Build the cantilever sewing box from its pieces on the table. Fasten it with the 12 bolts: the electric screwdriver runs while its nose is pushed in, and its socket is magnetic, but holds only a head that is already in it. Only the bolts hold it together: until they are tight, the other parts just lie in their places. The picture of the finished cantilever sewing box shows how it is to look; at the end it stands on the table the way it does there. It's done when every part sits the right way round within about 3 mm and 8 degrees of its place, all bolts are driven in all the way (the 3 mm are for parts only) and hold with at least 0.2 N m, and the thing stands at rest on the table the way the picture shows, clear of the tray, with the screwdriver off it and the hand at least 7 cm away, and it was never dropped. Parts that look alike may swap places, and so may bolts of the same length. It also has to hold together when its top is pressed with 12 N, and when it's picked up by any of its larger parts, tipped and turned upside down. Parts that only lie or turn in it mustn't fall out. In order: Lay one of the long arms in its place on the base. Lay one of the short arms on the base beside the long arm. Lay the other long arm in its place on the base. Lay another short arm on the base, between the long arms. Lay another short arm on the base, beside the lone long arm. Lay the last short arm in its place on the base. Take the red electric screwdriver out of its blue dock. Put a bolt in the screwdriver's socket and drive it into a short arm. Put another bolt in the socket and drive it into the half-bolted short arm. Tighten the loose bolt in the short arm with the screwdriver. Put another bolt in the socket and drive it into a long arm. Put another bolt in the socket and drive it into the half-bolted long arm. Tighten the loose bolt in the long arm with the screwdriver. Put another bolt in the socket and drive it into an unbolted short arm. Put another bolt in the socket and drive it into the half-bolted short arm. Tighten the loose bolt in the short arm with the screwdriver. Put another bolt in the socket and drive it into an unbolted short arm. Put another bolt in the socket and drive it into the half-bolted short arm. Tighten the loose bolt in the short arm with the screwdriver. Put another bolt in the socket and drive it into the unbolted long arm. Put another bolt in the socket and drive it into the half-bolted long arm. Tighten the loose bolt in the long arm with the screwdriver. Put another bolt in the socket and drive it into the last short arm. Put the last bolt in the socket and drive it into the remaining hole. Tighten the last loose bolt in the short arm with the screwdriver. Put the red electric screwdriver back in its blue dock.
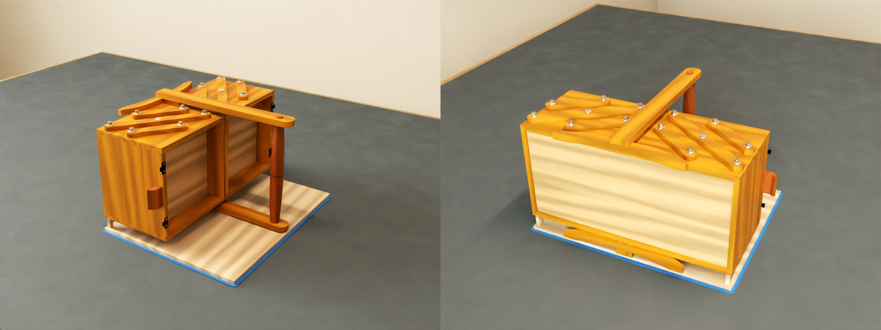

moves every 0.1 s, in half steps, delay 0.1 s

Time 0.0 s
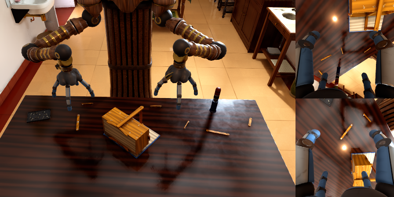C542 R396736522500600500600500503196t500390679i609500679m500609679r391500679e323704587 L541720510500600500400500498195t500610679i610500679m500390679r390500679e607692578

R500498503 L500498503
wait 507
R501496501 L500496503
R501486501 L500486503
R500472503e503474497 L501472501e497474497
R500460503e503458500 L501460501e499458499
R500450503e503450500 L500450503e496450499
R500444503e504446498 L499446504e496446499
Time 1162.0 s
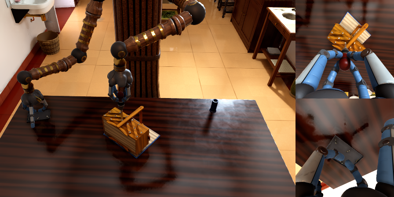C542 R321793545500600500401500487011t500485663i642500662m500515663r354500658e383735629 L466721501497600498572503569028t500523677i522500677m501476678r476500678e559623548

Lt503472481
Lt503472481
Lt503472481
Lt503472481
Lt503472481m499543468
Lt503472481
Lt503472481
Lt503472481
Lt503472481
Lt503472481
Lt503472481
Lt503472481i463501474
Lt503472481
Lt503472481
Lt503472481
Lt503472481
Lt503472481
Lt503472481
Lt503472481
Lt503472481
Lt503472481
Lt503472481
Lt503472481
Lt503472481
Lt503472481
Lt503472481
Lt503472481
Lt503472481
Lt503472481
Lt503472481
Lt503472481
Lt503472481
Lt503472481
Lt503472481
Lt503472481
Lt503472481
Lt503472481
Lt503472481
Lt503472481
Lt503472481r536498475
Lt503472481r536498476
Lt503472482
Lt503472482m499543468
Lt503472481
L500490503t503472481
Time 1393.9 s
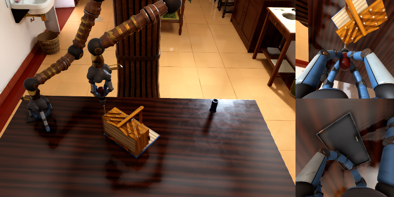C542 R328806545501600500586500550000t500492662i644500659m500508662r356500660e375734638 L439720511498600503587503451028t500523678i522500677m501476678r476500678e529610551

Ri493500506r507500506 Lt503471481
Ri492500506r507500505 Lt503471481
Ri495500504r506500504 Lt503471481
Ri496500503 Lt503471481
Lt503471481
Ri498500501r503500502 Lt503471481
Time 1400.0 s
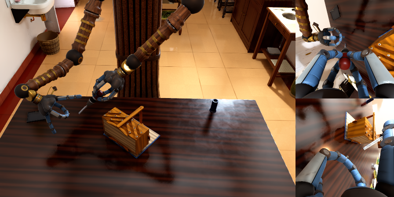C542 R386767510579561495517471406000t500493662i640501663m500507662r362500664e382724605 L432730516427566480543566562028t500523677i522500677m501476678r476500678e555610550

R542498487514512488500 Lt503471481
R534504493507506493500 Lt503471481
R523506499 Lt503471481
R513504504 Lt503471481i462501474
Lt503471481
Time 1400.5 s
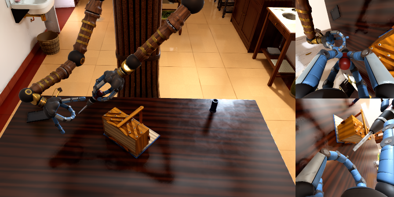C542 R396766506584555495506481402000t500493662i640501663m500507662r362500664e386724603 L432730516427566480543566562028t500523677i522500677m501476678r476500678e555610550

Lt503471481
Lt503471481
Lt503471481
Lt503471481r537499474
Lt503471481
Lt503471481
Lt503471481
Lt503471481
Rm500496497 Lt503471481
Lt503471481
Lt503471481
Lt503471481
Lt503471481
Lt503471481
Lt503471481
Lt503471481
Lt503471481
Lt503471481
Lt503471481
Lt503471481
Lt503471481
Lt503471481
Lt503471481
Lt503471481
Lt503471481
Lt503471481
Lt503471481
Lt503471481
Lt503471481
Lt503471481
Lt503471481
Lt503471481
Lt503471481
Lt503471481
Lt503471481
Lt503471481
Lt503471481
Lt503471481
L500496503t503471481m499543469
L496500504t503471481
L490504505t503471481
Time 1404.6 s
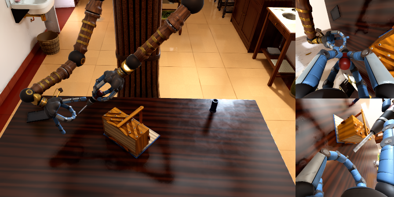C542 R396766507584555495506481402000t500493662i640501663m500507662r362500664e386725603 L432730516427566480543566562028t500523677i522500677m500476678r476500678e555610550

R501498501 L486508503t503471481
L486508503t503471481
L489508503t503471481
R503496503 L494504503t503471481e503528494
L500500503t503471481
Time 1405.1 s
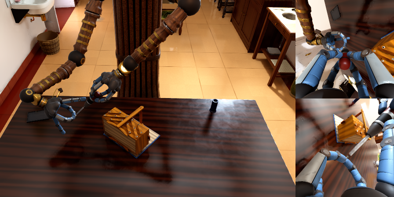C542 R396766506584555495506481402000t500493662i640501663m500507662r362500664e386725603 L428733516427566480543566562028t500523677i522500677m501476678r476500678e551612549

Lt503471481
Lt503471481
L500496503t503471481
Lt503471481
Lt503471481
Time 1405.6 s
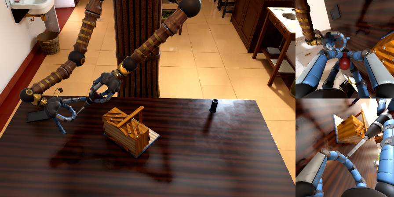C542 R396766506584555495506481402000t500493662i640501663m500507662r362500664e386724603 L428733516427566480543566562028t500523677i522500677m501476678r476500678e552614549

Lt503471481
Lt503471481
Lt504471481
Lt504471481
Lt504471481
Lt504471481
Lt504471481
Lt504471481
Lt504471481
Lt504471481
Lt504471481
Lt504471481
Lt504471481m499543468
Lt504471481
Lt504471481
Lt504471481
Lt504471481
Lt504471481
Lt504471481i462500473
Rm499496497 Lt504471481
Lt504471481
Lt504472481
Lt504472481r536499474
Lt504472481
Lt504472481
Lt504472481r536499475
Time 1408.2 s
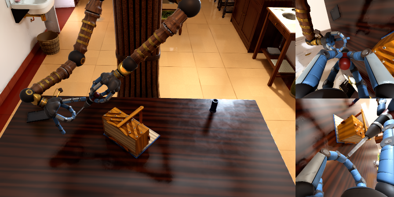C542 R396766506584555495506481402000t500493662i640501663m500507662r362500664e386724603 L428733516427566480543566562028t500523677i522500677m501476678r476500678e551614549

Lt504472481
Lt504472481
Lt504472481
L500498503t504472481
L499502501t504472481
L499502501t504472481
L499500501t504472481
Rm501496497 L500498503492508500500t504472481
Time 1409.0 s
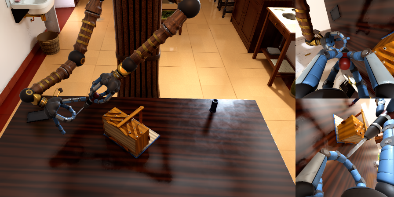C542 R396766506584555495506481402000t500493662i640501663m499507662r362500664e386724603 L427734516427566480543566562028t500523677i522500677m500476678r476500678e551615549

L501496501483518498500t504472481
L503496500477524495500t504472481e507516498
L503496500476526494500t504472481
L503496503476524494500t504472482
L501496501473524494500t504472482
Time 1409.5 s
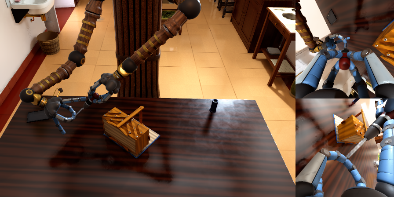C542 R396766506584555495506481402000t500492662i640501663m499507662r362500664e386725603 L427734515427566482555573540028t500523677i522500677m500476678r476500678e552616549

Rt500504497i499499501m501495496r501500501 L501496501473526494500t504472482
Rm501494495r502500502 L501496501476526494500t504472482
Rt500505496m501493494r503500502 L501496501476524494500t504472482
Rt500504497m501494495 L503496503476524494500t504472482
Rt500503498i501500499m501496497r500501500 L503496503474526495500t504472482
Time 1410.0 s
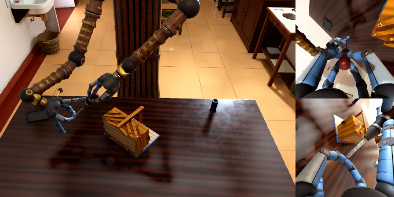C542 R396766506584555495506481402000t500493662i639500664m500507662r364500666e386725603 L427734515427566483566575507028t500523677i522499677m500476678r476500678e551615549

Rr498500499 L501498501474526495500t504472482i461501473
Rm501495496r499500499 L501498501476524494500t504472482
Rt500504497m501494495 L501496501476524494500t504472482
Rm501493495 L500494503476524494500t504472482i462501473
Rt500505496i502500498m500492494r501500501 L500496503476524494500t504472482
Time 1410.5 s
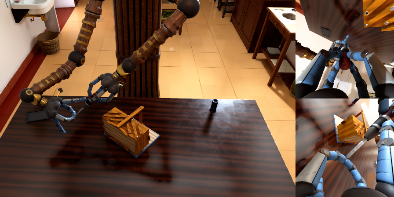C542 R396766506584554495506481402000t500493662i637500665m500507662r364500665e386725603 L427734515427567485568568473028t500523677i522500677m501476678r476500678e550615549

Rt500506496r502500501 L501496501474526495500t504472482
Rt500506495i502500498m501491493r502500502 L501496501474526495500t504472482
Rm501490492r502500502 L501496501481518496500t504472482
Rt500507494i503500498m501489491r502500501 Lt504472482
Rt500507495m501490492r501500501 Lt504472482i462501474
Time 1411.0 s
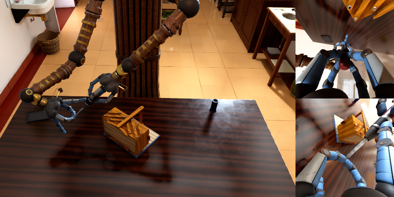C542 R396766506584554495507481402000t500493662i635499667m500507662r366500667e386725603 L427734514428568486563556447028t500523677i522500677m501476678r476500678e550614549

Rt500504497m501493495 L500498506500500500500t504472482
Rt500503498i503501497m501495497r498500499 Lt504472482
Ri503501497r497500497 Lt504472482
Ri504500497r495500496 Lt504472482
Rt500504497m501495496r497500498 Lt504472482
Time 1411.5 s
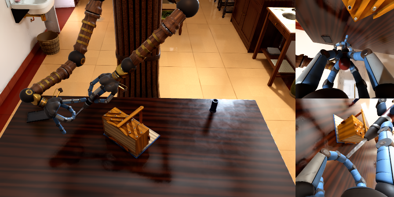C542 R396766506584554495506481402000t500493663i635500666m500507663r365500666e386725603 L426734515428568486564556447028t500523677i522500677m501476678r476500678e549614549

Rr500500499 Lt504472482
Rm501494495r501500500 Lt504472482
Rt500505496i501500499m501493494 Lt504472482
Rm501492494r501500501 Lt504472482
Rt500506495i499500500m501491493r503500502 Lt504472482
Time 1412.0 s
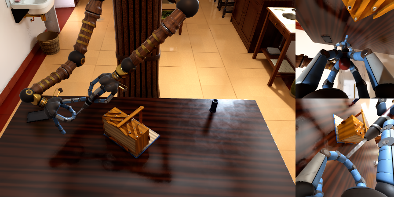C542 R396766506584554495506481402000t500493663i639500664m500507663r363500664e386725603 L426734515428568486564556447028t500523677i522500677m501476678r476500678e549614549

Rr503500503 Lt504472482
Rm501490492r503500502 Lt504472482
Rt500507494i503500498m501489491 Lt504472482
Rr503500501 Lt504472482
Rt500506495m501491493r501500501 Lt504472482
